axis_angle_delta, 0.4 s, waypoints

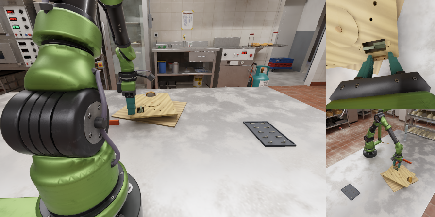R 397 -8 47, 0 0 -100, -100 -10 0, 44. Camera -174 -122 314, 90 -2 -43, -3 -100 -1

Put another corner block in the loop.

position: 0.0 0.0 0.4
